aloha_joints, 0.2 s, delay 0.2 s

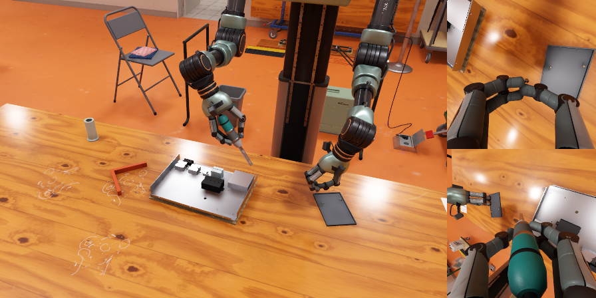R joints 14 2 86 34 -96 75, 500 -126 241, 3 53 -85, 33 -80 -49, 19, tips 0 -18 145, 12 20 146, -12 16 146. L joints 15 -3 63 17 -77 -67, 483 138 97, 0 -33 -94, -45 85 -29, 0, tips 0 5 128, 12 -4 130, -12 -4 130. Torso joints 932. Base. Camera 1380 127 827, -78 -26 -57, -32 95 2
[0.255, -0.046, 1.091, 0.301, -1.349, -1.163, 0.00, 0.000, 0.005, 0.128, 0.012, -0.004, 0.130, -0.012, -0.004, 0.130, 0.240, 0.034, 1.500, 0.598, -1.682, 1.317, 0.15, 0.000, -0.018, 0.145, 0.012, 0.020, 0.146, -0.012, 0.016, 0.146, 0.932, 0.000, 0.000, 0.000]

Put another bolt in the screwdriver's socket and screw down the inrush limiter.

[0.307, -0.043, 1.048, 0.403, -1.373, -0.632, 0.00, 0.000, 0.004, 0.127, 0.012, -0.003, 0.129, -0.012, -0.003, 0.129, 0.316, 0.024, 1.357, 0.825, -1.610, 1.150, 0.03, 0.000, 0.006, 0.134, 0.012, -0.005, 0.135, -0.012, 0.001, 0.140, 0.932, 0.000, 0.000, 0.000]
